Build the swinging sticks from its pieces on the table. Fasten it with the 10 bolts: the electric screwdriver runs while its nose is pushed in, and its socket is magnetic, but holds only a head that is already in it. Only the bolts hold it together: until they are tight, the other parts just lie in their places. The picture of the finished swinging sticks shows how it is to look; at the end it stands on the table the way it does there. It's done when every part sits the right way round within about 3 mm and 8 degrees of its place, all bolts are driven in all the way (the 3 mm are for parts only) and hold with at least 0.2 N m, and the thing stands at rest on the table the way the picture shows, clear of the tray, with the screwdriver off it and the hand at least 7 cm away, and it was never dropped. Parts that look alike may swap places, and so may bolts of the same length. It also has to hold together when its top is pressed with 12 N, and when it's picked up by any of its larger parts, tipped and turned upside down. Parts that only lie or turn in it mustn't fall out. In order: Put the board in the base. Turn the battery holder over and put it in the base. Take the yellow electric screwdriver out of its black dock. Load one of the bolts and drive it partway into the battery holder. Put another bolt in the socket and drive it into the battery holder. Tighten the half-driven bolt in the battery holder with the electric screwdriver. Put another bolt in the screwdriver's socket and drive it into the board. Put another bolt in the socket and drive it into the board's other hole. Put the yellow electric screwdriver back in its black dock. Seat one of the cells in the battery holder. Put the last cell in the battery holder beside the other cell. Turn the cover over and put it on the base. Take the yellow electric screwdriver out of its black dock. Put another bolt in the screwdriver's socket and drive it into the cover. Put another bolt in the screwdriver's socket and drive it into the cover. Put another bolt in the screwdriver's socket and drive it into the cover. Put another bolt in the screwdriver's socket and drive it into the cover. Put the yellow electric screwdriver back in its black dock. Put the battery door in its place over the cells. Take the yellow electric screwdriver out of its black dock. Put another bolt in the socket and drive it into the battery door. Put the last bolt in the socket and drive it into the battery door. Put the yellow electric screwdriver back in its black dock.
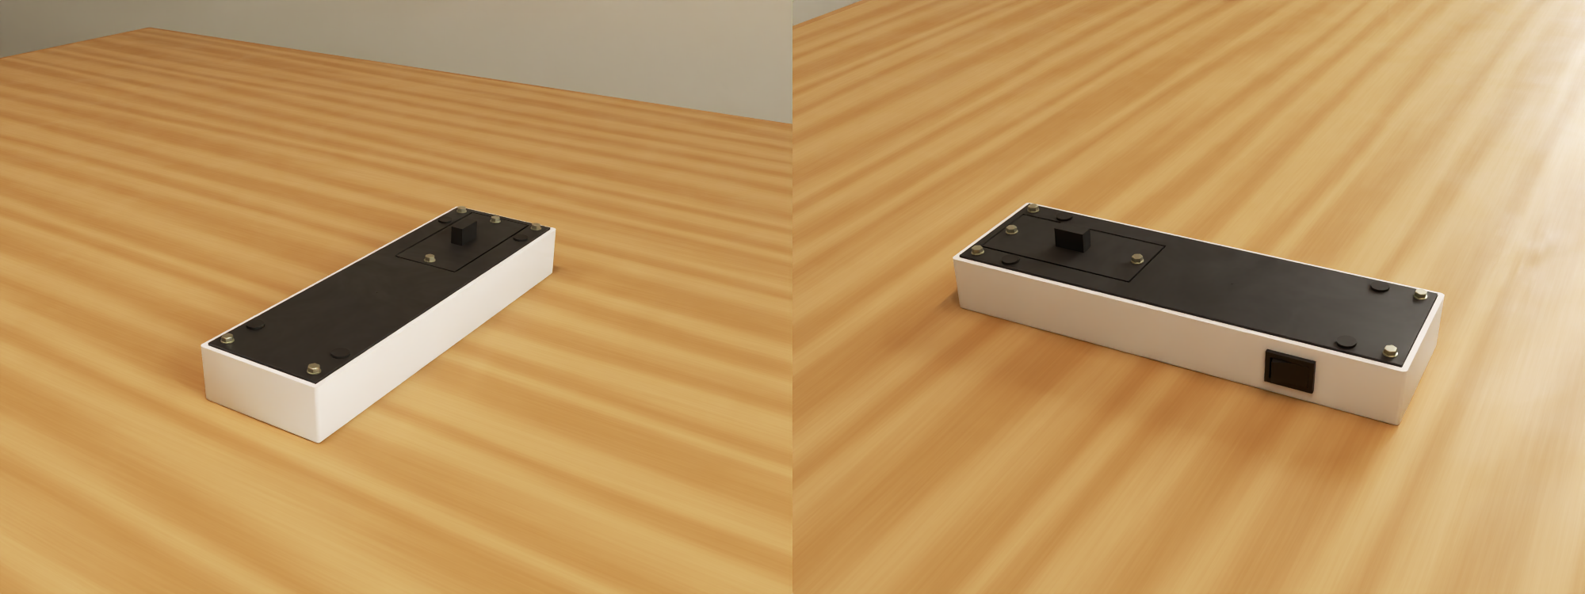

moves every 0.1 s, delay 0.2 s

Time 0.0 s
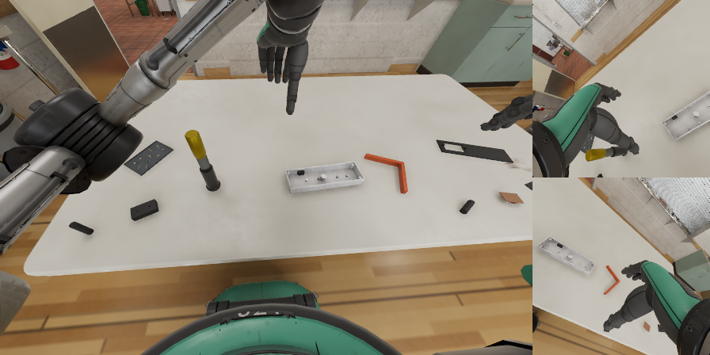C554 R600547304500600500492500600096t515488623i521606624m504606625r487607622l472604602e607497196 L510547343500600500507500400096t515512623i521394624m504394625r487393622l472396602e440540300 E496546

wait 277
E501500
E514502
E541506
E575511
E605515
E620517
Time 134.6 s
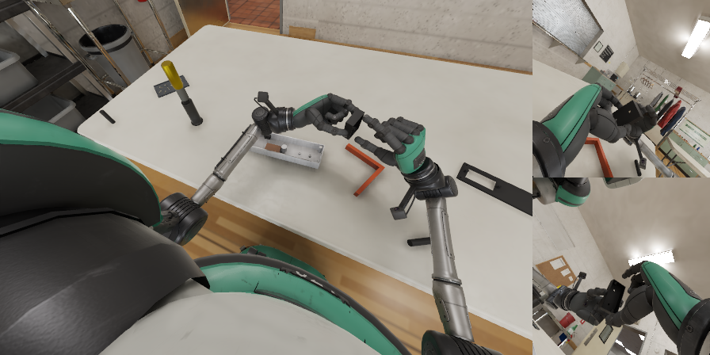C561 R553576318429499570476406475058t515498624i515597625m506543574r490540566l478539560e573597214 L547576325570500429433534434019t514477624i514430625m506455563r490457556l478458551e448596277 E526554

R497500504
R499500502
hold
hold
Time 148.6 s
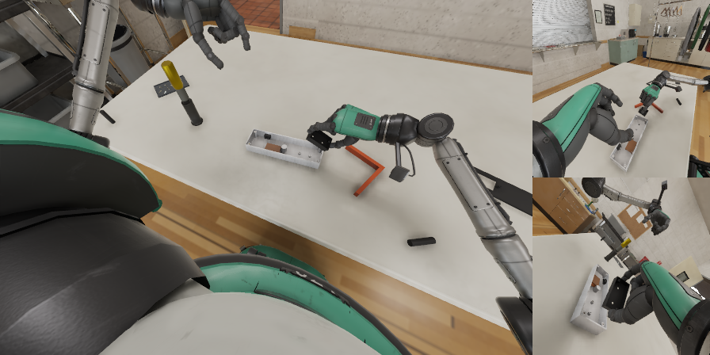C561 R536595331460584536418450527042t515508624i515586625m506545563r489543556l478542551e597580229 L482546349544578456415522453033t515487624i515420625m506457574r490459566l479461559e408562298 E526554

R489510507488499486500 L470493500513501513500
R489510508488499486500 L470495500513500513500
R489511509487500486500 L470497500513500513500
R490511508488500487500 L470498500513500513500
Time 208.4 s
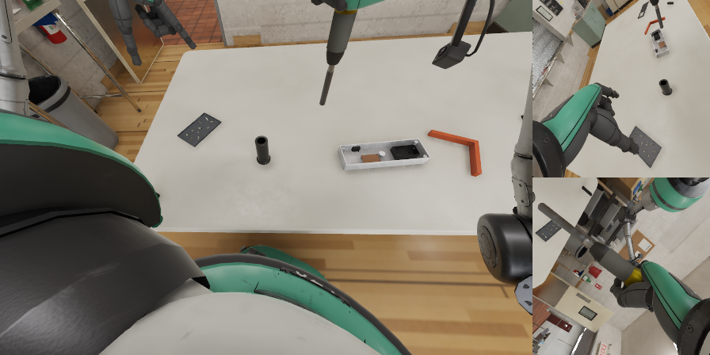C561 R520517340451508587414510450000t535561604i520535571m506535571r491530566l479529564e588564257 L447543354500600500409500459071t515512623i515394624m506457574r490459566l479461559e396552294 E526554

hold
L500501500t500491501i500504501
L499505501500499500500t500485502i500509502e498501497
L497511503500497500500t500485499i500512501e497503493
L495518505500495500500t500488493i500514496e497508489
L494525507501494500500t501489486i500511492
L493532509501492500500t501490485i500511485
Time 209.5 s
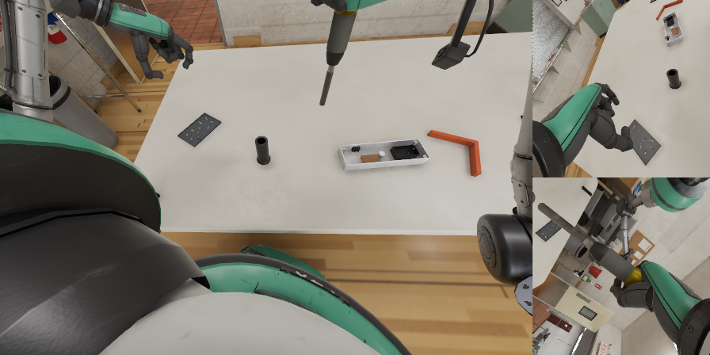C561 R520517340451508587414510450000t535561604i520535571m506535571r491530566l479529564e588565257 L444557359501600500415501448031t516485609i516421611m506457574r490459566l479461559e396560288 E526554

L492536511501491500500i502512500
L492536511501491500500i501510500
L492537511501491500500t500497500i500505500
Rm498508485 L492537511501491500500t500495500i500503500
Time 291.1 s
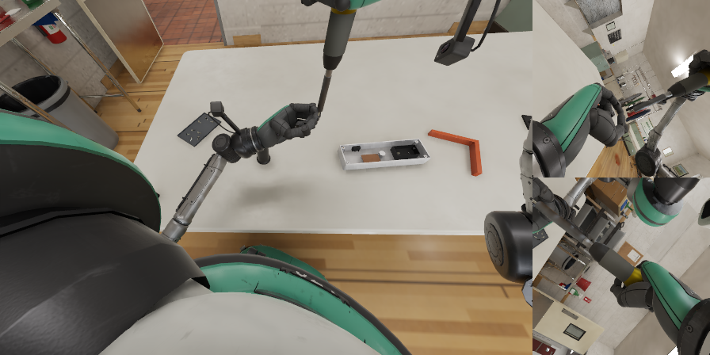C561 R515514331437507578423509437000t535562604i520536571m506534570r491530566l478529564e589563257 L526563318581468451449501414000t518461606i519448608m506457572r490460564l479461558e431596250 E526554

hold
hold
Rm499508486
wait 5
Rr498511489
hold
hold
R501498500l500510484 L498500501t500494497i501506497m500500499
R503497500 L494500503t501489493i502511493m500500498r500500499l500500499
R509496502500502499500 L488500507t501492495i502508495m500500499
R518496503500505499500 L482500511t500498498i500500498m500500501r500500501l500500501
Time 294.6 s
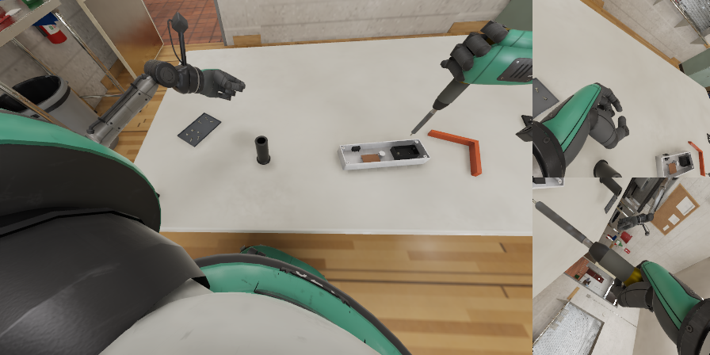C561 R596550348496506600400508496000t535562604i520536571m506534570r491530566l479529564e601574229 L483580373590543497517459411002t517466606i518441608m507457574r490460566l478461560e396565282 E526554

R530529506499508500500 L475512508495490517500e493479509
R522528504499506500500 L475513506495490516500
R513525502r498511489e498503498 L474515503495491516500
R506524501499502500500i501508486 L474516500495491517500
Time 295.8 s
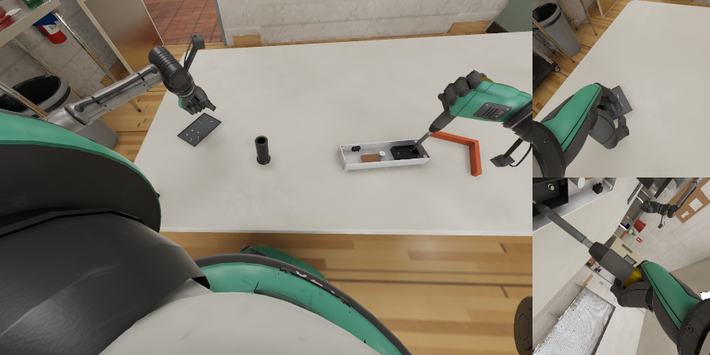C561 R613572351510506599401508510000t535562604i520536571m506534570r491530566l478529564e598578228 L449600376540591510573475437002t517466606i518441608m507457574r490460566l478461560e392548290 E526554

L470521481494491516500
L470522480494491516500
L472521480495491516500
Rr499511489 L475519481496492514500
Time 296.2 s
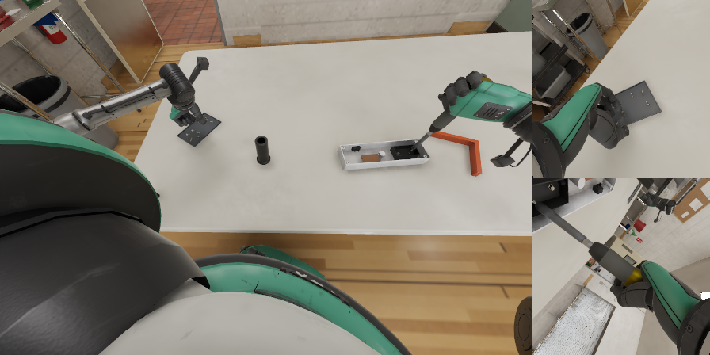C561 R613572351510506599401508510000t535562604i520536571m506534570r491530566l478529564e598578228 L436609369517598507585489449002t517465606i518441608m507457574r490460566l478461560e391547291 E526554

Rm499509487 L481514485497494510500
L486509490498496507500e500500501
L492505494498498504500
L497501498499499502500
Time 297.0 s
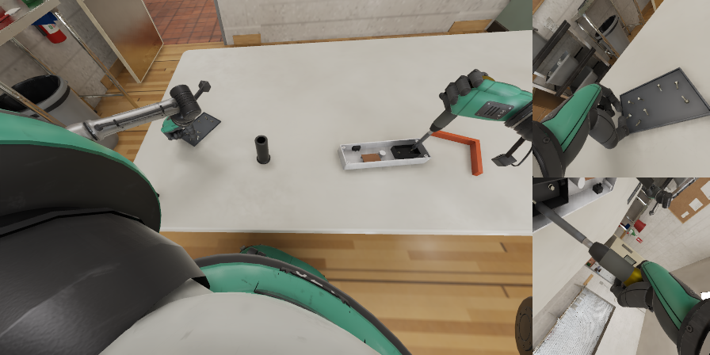C561 R613571351510506599401508510000t535562604i520536571m505535570r491530566l478529564e598578228 L425616361497600502591504459002t517465606i518441608m507457574r490460566l478461560e392549290 E526554

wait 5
Ri502508486
hold
hold
Ri501508486r498511489
hold
hold
hold
hold
Rm500508486
hold
hold
hold
hold
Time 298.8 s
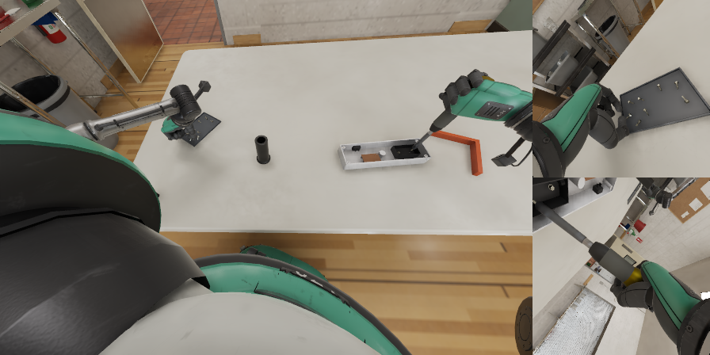C561 R613571351510506599401508510000t535562603i520536571m506535570r491530566l478529564e598578228 L425616361497600502591503459002t517465606i518441608m507457574r490460566l478461560e392549290 E526554

hold
hold
hold
hold
Ri500508486
hold
hold
Rr499511489
hold
Ri501508486
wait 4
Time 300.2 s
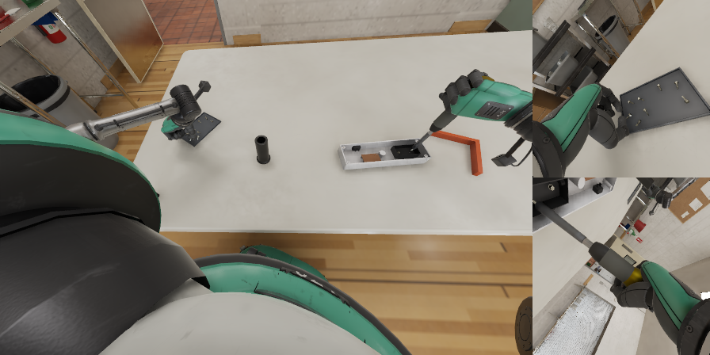C561 R613571351510506599401508510000t535562604i520536571m506535570r491530566l478529564e598578228 L425616361497600502591503459002t517465606i518441608m507457574r490460566l478461560e392549290 E526554

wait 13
Rr498511489
Rm499508486
hold
hold
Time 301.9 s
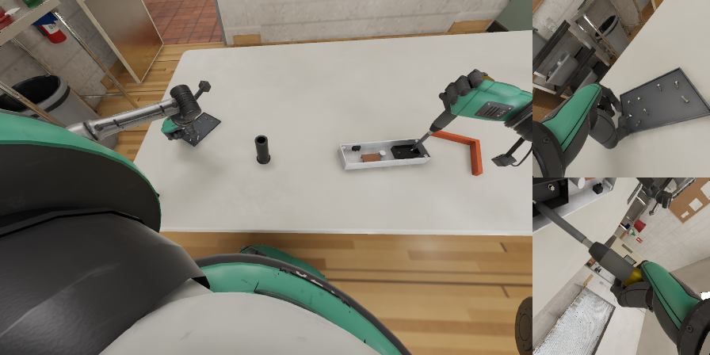C561 R613571351510506599401508510000t535562604i520536571m505535570r491530566l478529564e598578228 L425616361497600502591503459002t517465606i518441608m507457574r490460566l478461560e392549290 E526554

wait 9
Ri502508486
hold
hold
Ri501508486
hold
Rr499511489l500510484
hold
hold
hold
Rm500508487
hold
hold
hold
hold
Rl499510484
R500500499
R499501499
R499503499
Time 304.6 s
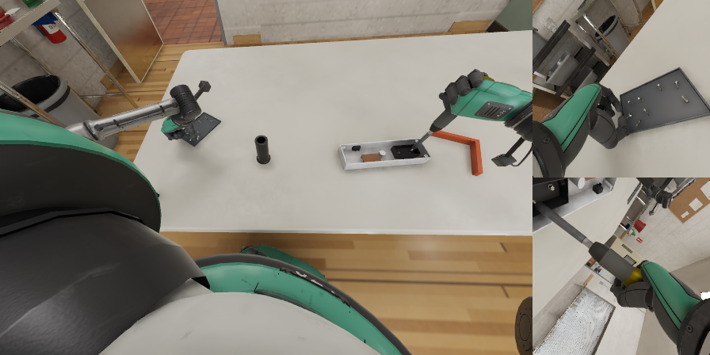C561 R613571351510506599401508510000t535562603i520536571m506535570r491530566l479530564e598578228 L425616361497600502591503459002t517465606i518441608m507457574r490460566l478461560e392549290 E526554

R500503499i500508486
R500502499
R500501499
R500501500
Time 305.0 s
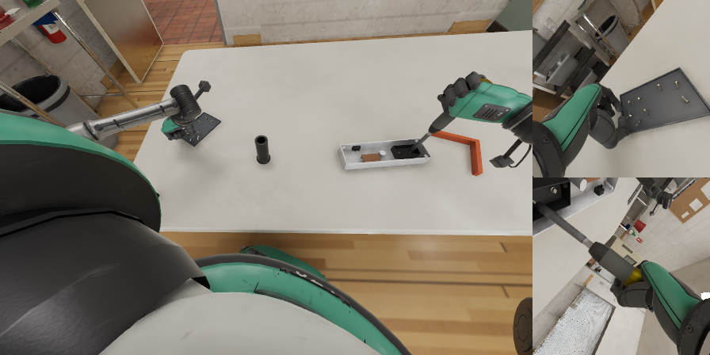C561 R613572351510506599401508510000t535562603i520536571m506535570r491530566l479529564e597578228 L425616361497600502591503459002t517465606i518441608m507457574r490460566l478461560e392549290 E526554

R500501500
hold
R499500499i501508486
R500500499
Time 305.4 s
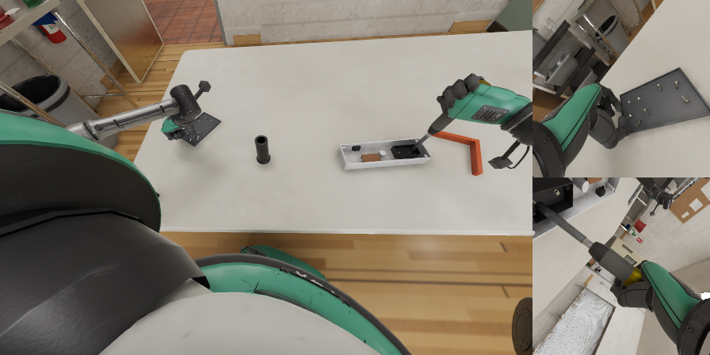C561 R613573351510506599401508510000t535562603i519536571m506535570r491530566l479529564e597579228 L425616361497600502591503459002t517465606i518441608m507457574r490460566l478461560e392549290 E526554

R500500499
R500500500r498511489
R500501500
hold
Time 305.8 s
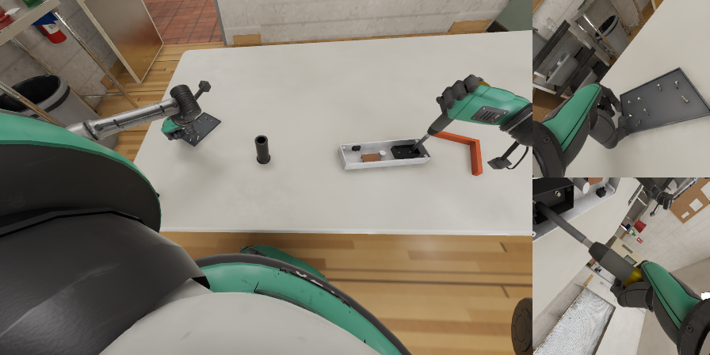C561 R613574351510506599401508510000t535562603i520536571m506535570r491530566l479529564e597579227 L425616361497600502591503459002t517465606i518441608m507457574r490460566l478461560e392549290 E526554

R500501499
hold
R500501499
R500500500
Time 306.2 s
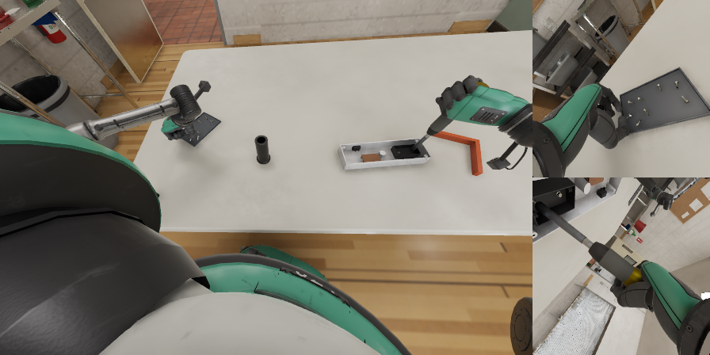C561 R613574351510506599401508510000t535562603i520536571m506535570r491530566l479529564e597579227 L425616361497600502591503459002t517465606i518441608m507457574r490460566l478461560e392549290 E526554

R500501500
R499501500
R500499500
Rm499508486
hold
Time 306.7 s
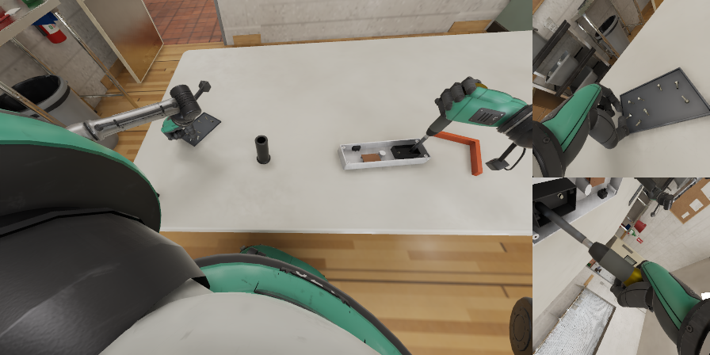C561 R613575351510506599401508510000t535562604i520536571m506535570r491530566l479529564e597579228 L425616361497600502591503459002t517465606i518441608m507457574r490460566l478461560e392549290 E526554

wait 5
R499500499
R499502500
R500504501
R500505501
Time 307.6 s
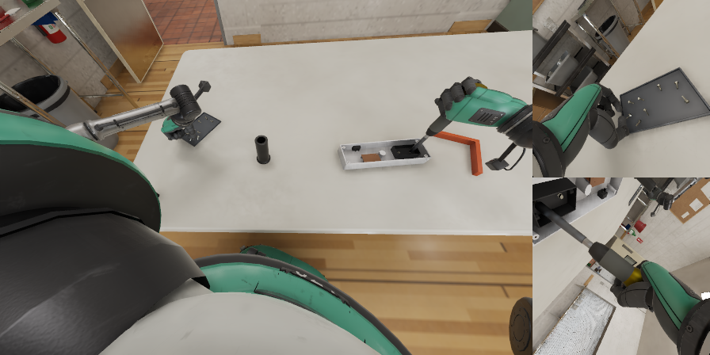C561 R613575351511506599401508510000t535562604i520536571m505535570r491530566l479529564e597579227 L425616361497600502591503459002t517465606i518441608m507457574r490460566l478461560e392549290 E526554

R500505501
hold
R500504501
R500504501r499511489
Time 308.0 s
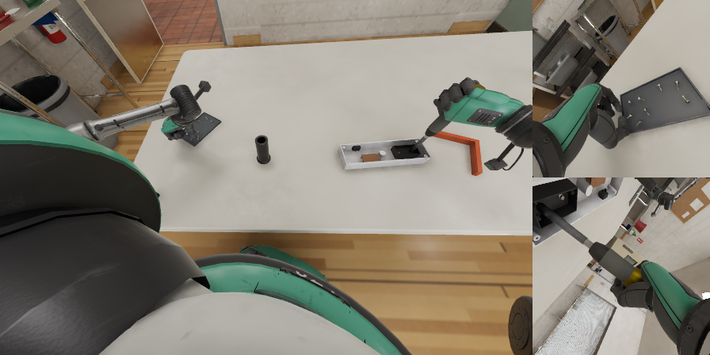C561 R613576351511507599401508510000t535562604i520536571m505535570r491530565l478529564e597579228 L425616361497600502591503459002t517465606i518441608m507457574r490460566l478461560e392549290 E526554

R500504501
R500504501
Ri502508486
R500504500m500508487
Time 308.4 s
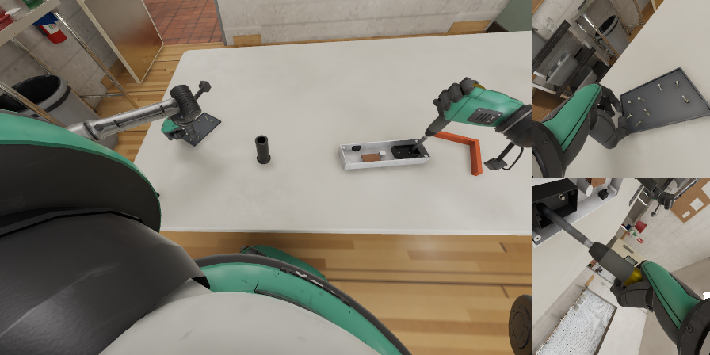C561 R613576352511507599401508510000t535562603i520536571m505535570r491530565l478529564e597579229 L425616361497600502591503459002t517465606i518441608m507457574r490460566l478461560e392549290 E526554

hold
R500504499
Ri501508486
R501504500
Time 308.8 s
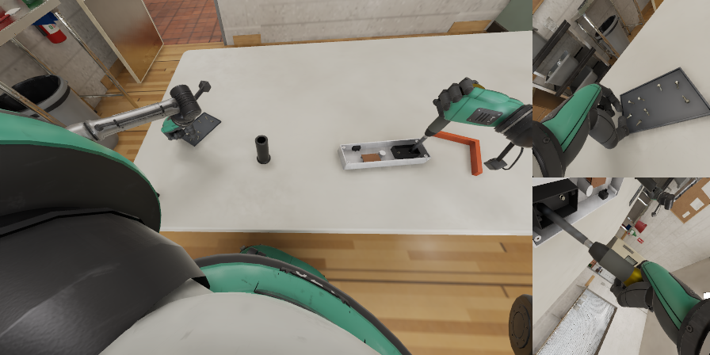C561 R613576352511507599401508510000t535562603i520536571m506535570r491530565l479529564e597579229 L425616361497600502591503459002t517465606i518441608m507457574r490460566l478461560e392549290 E526554

R500505501
hold
hold
hold
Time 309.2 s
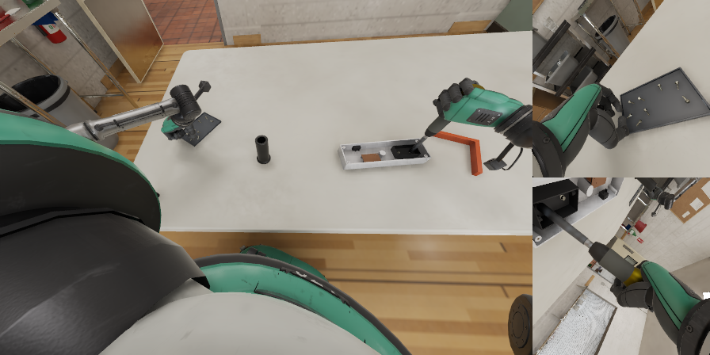C561 R613576352511507599401508510000t535562603i520536571m506535570r491530565l479529564e597579229 L425616361497600502591503459002t517465606i518441608m507457574r490460566l478461560e392549290 E526554

hold
hold
hold
hold
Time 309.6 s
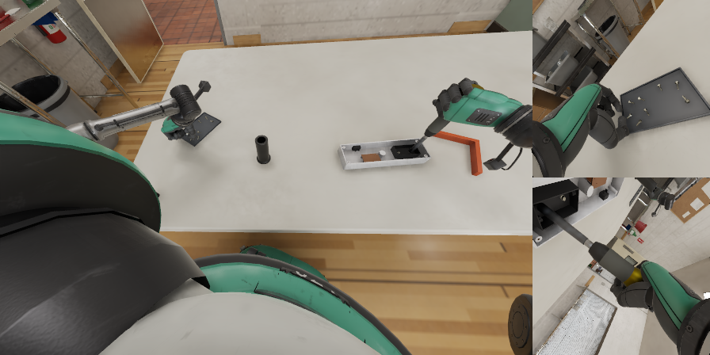C561 R613576352511507599401508510000t535562603i520536571m506535570r491530565l479529564e597579229 L425616361497600502591503459002t517465606i518441608m507457574r490460566l478461560e392549290 E526554

hold
Re476513513
hold
R500506500
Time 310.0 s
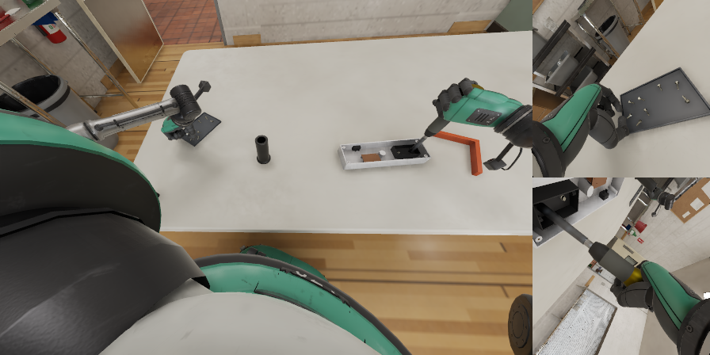C561 R613576352510507599401508510000t535562603i520536571m506535570r491530565l479529564e597579229 L425616361497600502591503459002t517465606i518441608m507457574r490460566l478461560e392549290 E526554

R501506501i500508486
R501507500
R500507501l499510485
R500507501
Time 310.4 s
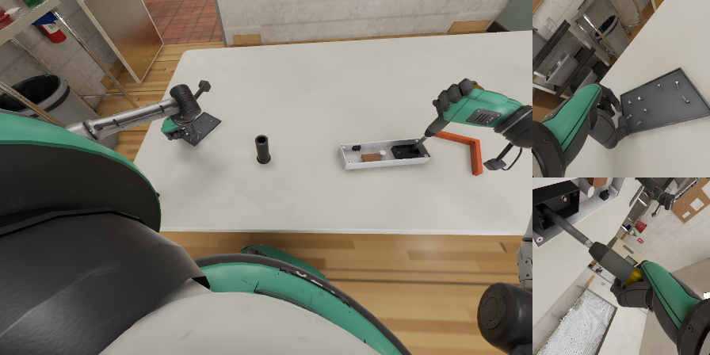C561 R613576352510507599401508510000t535562603i520536571m506535570r491530565l479529564e591581232 L425616361497600502591503459002t517465606i518441608m507457574r490460566l478461560e392549290 E526554

R500507501
R500508501t499504498
Ri501508486
R500508501t499505498
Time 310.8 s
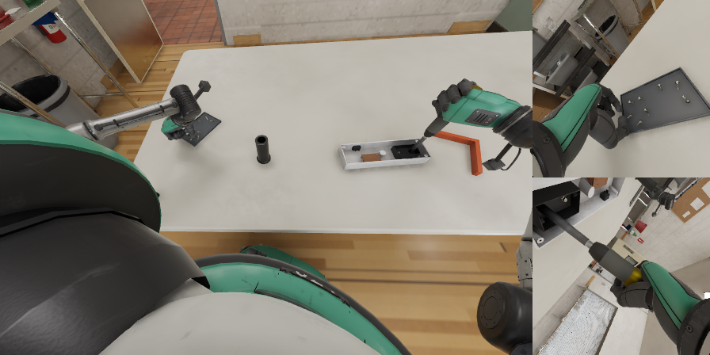C561 R613577352511508599401508510000t535562603i519536571m506535570r491530565l478530564e591581233 L425616361497600502591503459002t517465606i518441608m507457574r490460566l478461560e392549291 E526554

Rt499505497
Rt499504498
R500508500t499503498
Rl499509484
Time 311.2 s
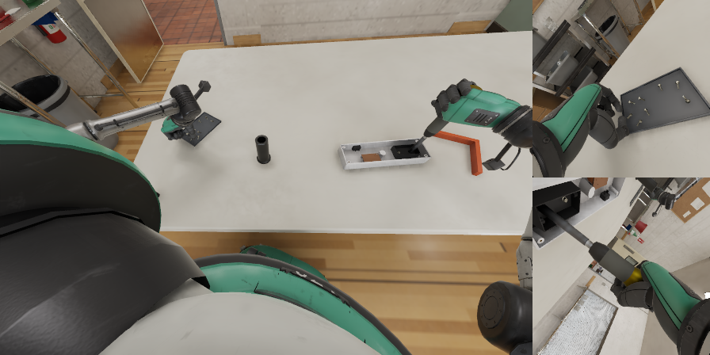C561 R613577352511508599401508510000t535563603i519536571m506535570r491530565l478530564e592581233 L425616361497600502591503459002t517465606i518441608m507457574r490460566l478461560e392549291 E526554

hold
hold
Re490505503
R500508501l500510484
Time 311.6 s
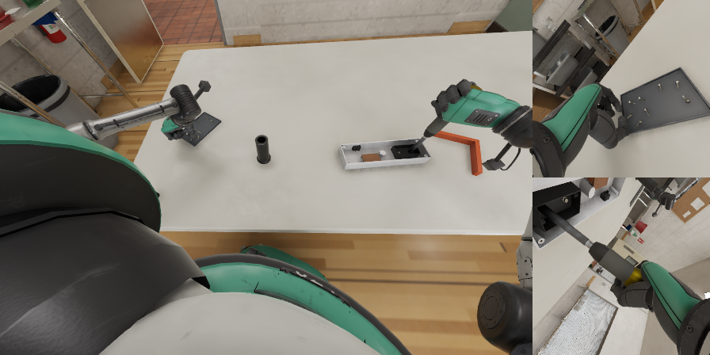C561 R613577352511508599401508510000t535563603i519536571m506535570r491530565l478529564e592581233 L425616361497600502591503459002t517465606i518441608m507457574r490460566l478461560e392549291 E526554

hold
Ri502508486
hold
R500508500r498511489
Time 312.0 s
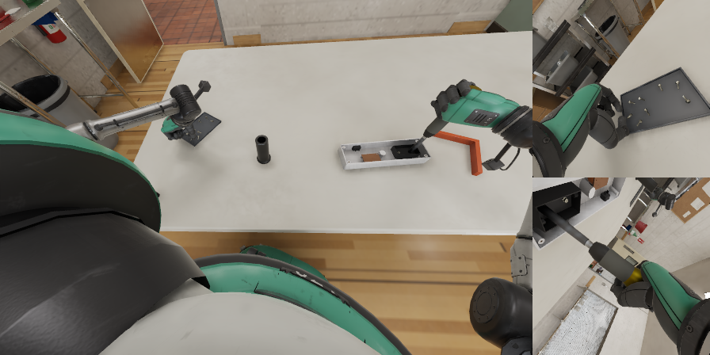C561 R613577352511508599401508510000t535562603i519536571m506535570r491530565l478530564e590582234 L425616361497600502591503459002t517465606i518441608m507457574r490460566l478461560e392549291 E526554

hold
Ri501508486
hold
hold
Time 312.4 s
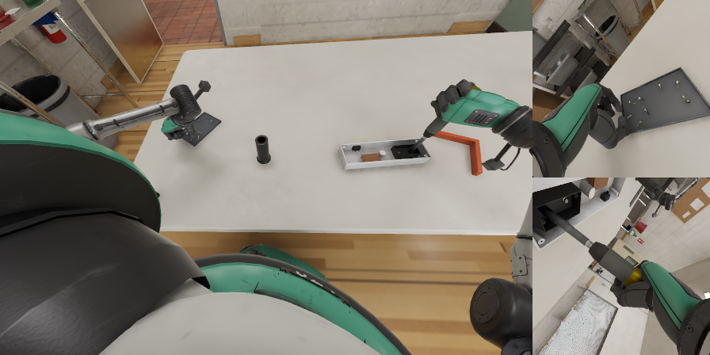C561 R613577352510508599401508510000t535562603i520536571m506535570r491531566l478530564e590582234 L425616361497600502591503459002t517465606i518441608m507457574r490460566l478461560e392549291 E526554

hold
hold
hold
hold
